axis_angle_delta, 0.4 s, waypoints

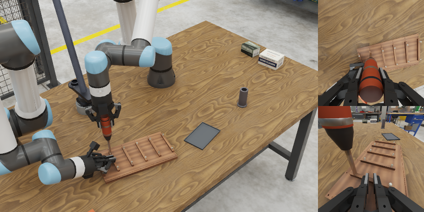R 383 -130 42, -6 90 -43, 100 7 0, 10. L 340 -98 193, 0 1 -100, 50 87 1, 38. Camera 1312 -627 1140, -60 49 -63, 65 76 -2

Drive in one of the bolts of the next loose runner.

right gripper: 1.1
left position: 0.0 0.0 -0.1; rotation: 0.10 -0.99 -0.10 0.1; gripper: 0.0
